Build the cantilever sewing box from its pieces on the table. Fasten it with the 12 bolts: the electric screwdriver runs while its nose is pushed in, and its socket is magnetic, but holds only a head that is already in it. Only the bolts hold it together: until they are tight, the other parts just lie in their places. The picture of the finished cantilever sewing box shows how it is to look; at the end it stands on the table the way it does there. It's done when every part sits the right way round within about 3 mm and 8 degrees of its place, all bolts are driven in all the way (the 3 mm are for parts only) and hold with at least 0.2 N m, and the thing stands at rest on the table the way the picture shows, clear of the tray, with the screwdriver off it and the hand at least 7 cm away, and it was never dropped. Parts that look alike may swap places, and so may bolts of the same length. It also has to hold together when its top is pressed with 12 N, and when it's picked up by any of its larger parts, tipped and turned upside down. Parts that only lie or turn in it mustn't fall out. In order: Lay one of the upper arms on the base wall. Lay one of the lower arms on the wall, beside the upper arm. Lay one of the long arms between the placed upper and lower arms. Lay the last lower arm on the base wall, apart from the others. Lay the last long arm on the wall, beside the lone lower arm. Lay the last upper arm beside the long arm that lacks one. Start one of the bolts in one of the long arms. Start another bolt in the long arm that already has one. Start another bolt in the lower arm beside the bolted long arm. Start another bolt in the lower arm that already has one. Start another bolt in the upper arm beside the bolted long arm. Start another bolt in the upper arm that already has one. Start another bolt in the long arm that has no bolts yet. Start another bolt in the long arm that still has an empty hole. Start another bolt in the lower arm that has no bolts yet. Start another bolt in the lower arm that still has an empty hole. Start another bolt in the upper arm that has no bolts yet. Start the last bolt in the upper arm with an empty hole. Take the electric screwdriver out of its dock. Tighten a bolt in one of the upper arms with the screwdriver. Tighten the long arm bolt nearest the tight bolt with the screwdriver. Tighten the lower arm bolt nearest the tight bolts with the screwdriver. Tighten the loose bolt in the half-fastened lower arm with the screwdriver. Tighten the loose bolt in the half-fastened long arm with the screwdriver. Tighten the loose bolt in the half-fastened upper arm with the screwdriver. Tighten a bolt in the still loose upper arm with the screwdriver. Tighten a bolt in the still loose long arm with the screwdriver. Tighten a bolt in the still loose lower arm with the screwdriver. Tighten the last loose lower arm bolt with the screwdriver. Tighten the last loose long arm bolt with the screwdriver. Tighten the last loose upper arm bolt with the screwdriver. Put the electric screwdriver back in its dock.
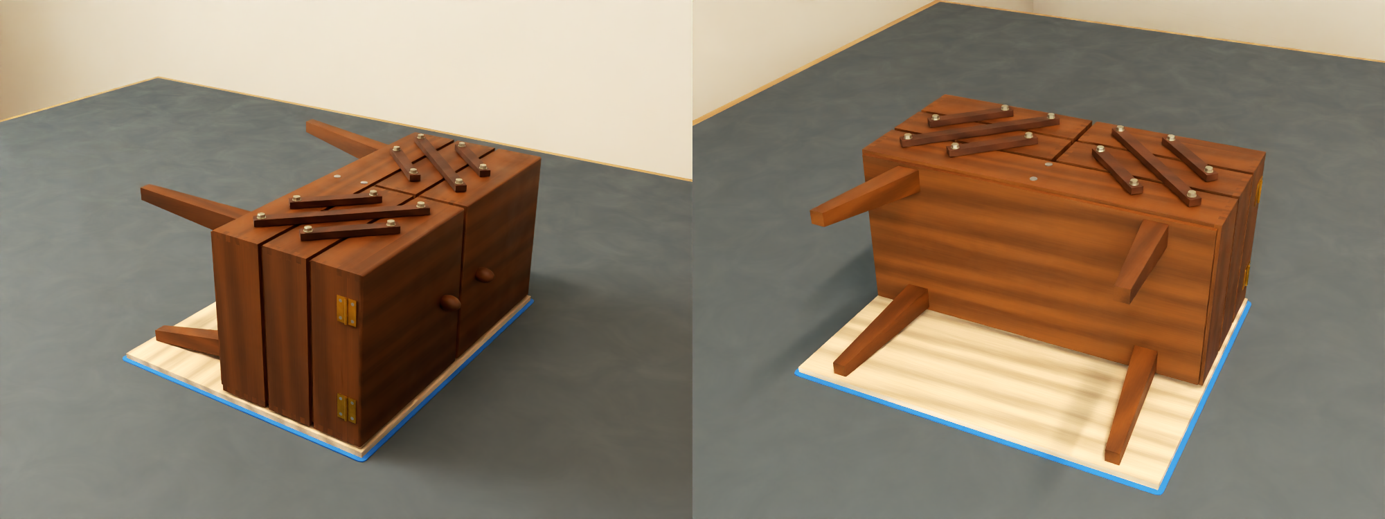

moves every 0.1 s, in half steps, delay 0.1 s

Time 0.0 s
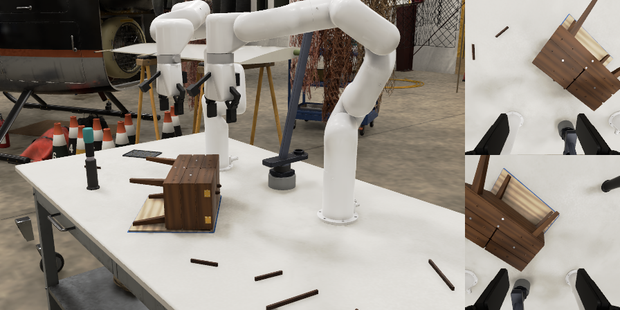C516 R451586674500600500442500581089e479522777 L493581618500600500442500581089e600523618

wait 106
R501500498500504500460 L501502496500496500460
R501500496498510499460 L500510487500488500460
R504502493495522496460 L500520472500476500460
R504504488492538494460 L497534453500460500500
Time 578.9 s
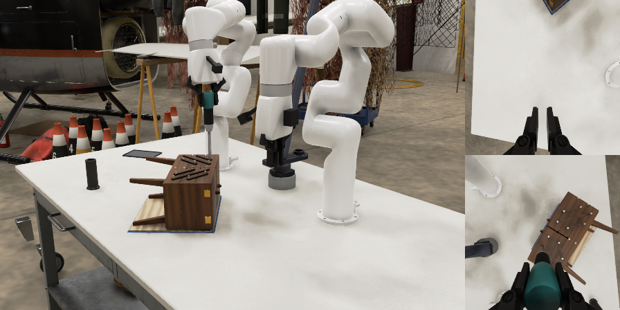C516 R482576659511597479412500452037e506525773 L527594558500600499562501578012e592523642

hold
hold
hold
hold
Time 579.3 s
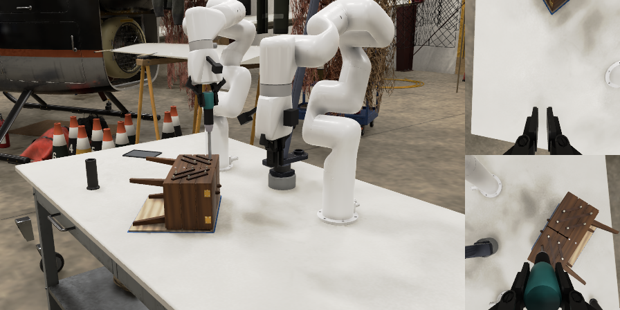C516 R482576659511597479412500452037e506525773 L527594558500600499562501578012e592523642

hold
hold
hold
R500522503
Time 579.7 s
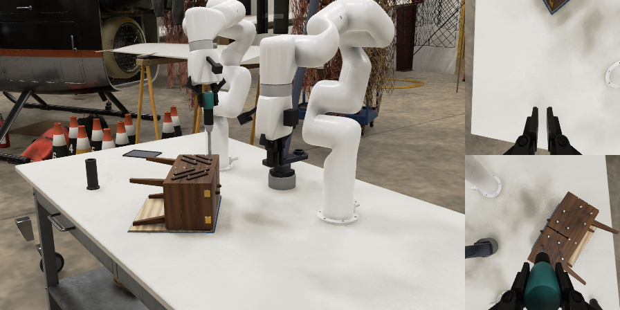C516 R482576659511597479412500452037e506525773 L527594558500600499562501578012e592523642

hold
R500520503
hold
hold
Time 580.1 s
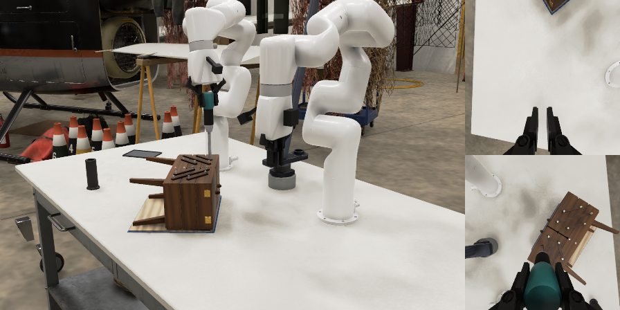C516 R482576659511597479412500452037e506525773 L527594558500600499562501578012e592523642

hold
R499520504
hold
hold
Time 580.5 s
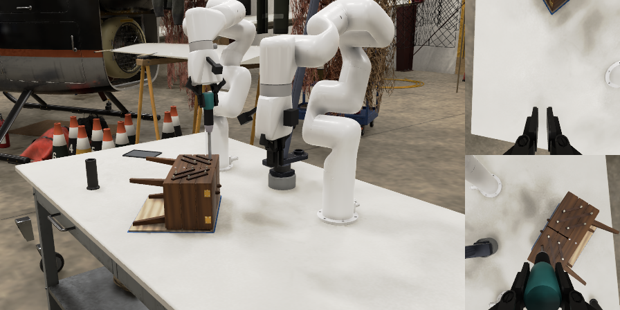C516 R482576659511597479412500452037e506525773 L527594558500600499562501578012e592523642

R500520503
hold
hold
hold
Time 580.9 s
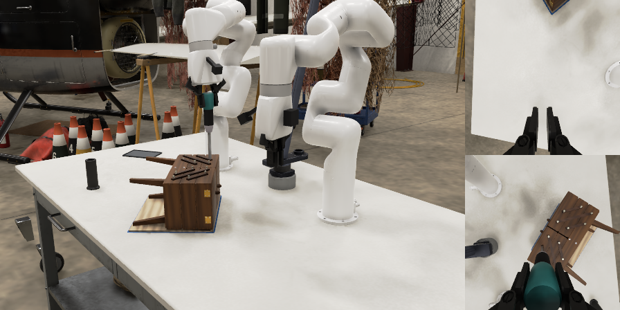C516 R482576659511597479412500452037e506525773 L527594558500600499562501578012e592523642

hold
R497520503
hold
hold
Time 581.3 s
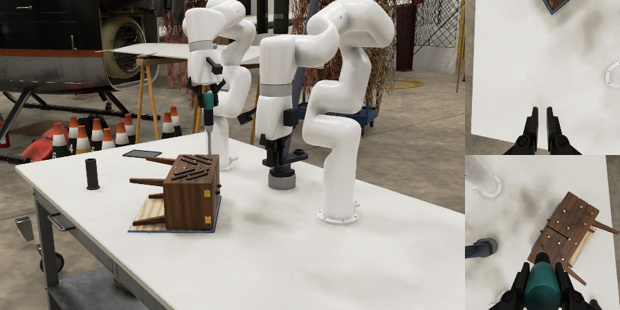C516 R482576659511597479412500452037e506525773 L527594558500600499562501578012e592523642

R499520504
hold
hold
hold
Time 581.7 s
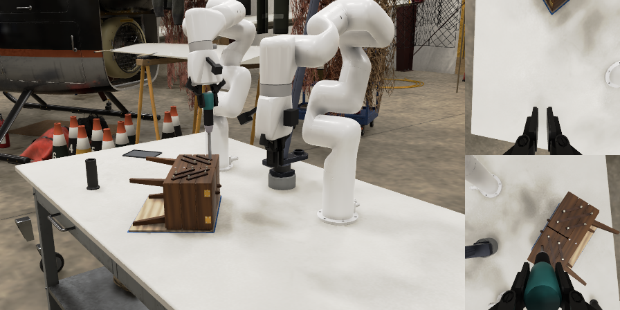C516 R482576659511597479412500452037e506525773 L527594558500600499562501578012e592523642

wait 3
R500518503
R500512503
R499504504
R499492504
R499482502
R499476494
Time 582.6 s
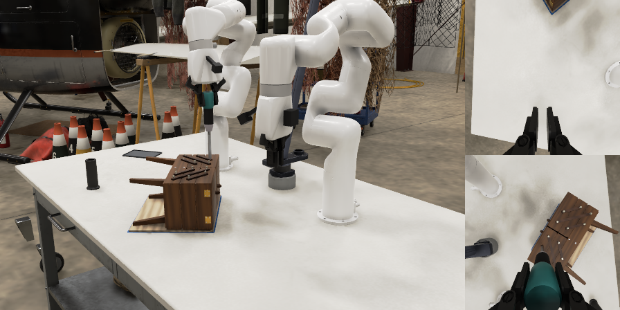C516 R482575659511597479412500452037e506525774 L527594558500600499562501578012e592523642

R500470482
R502486460
R503494446
R502496450
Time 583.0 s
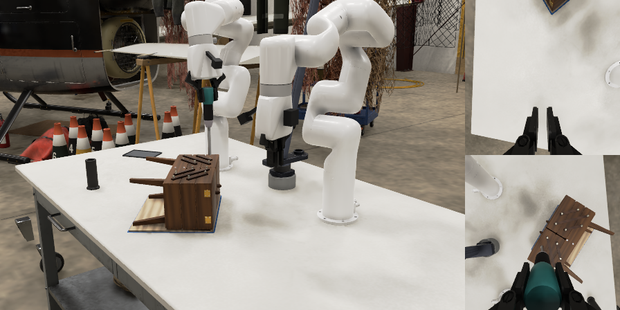C516 R482572655511597480412500452037e503523769 L527594558500600499562501578012e592523642

R502494463
R503496477
R500498487
hold
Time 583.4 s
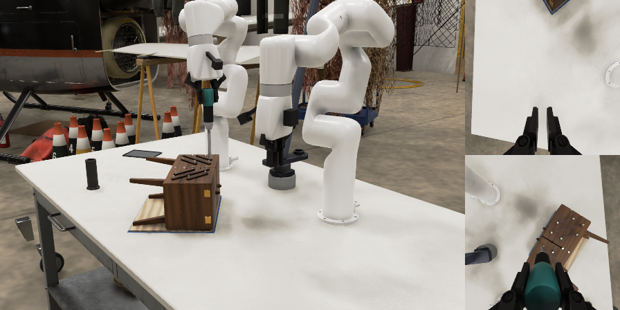C516 R483571646511597481412501452037e498521762 L527594558500600499562501578012e593523643

hold
R500498500
hold
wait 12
R497500503
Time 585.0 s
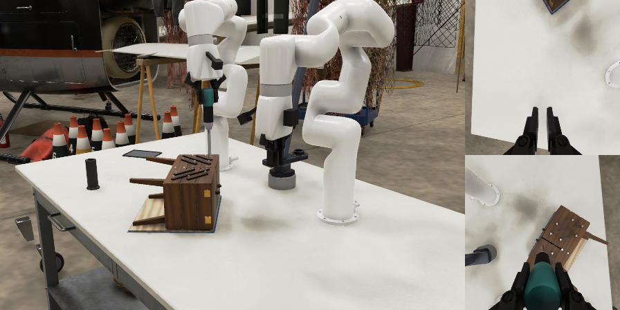C516 R483571646511597480412500452037e498521762 L527594558500600499562501578012e592523642

R495502506
R495504506
R495504506
R498504506
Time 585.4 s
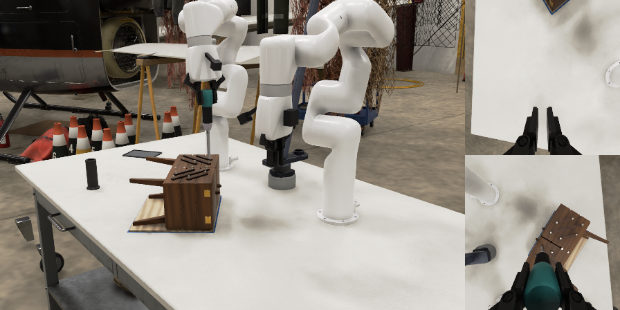C516 R482572647511597480412500452037e498521763 L527594558500600499562501578012e592523642

R500506503
R502508501
R500506500
R499506502
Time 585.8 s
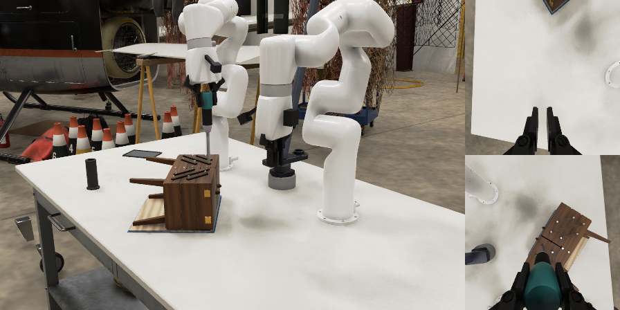C516 R482574647511597480412500452037e499522763 L527594558500600499562501578012e592523642

R499510504
R499514504
R499520504502500501500
R499522504
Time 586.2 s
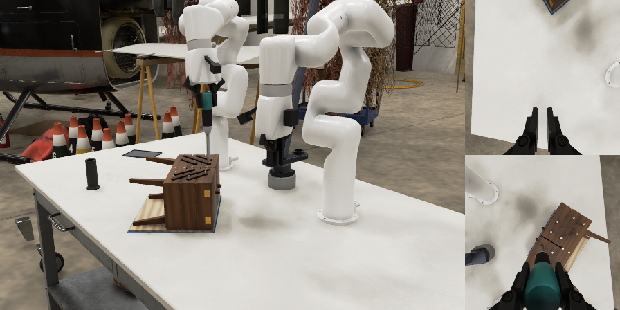C516 R482575648511597479412500452037e499522764 L527594558500600499562501578012e592523642

R499524504
R499524504
R502520504
hold
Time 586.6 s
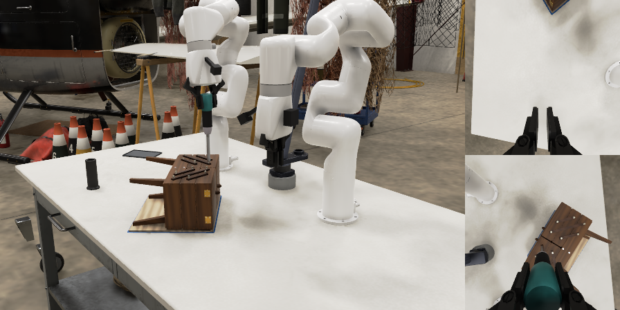C516 R482576648511597479412500452036e500522764 L527594558500600499562501578012e592523642

hold
hold
hold
hold
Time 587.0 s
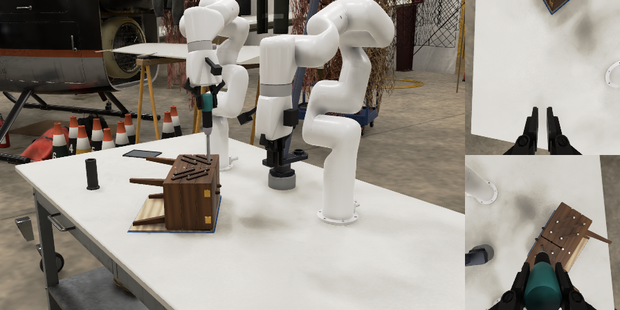C516 R482576648511597479412499452037e500522765 L527594558500600499562501578012e592523642

hold
hold
R499518504
hold
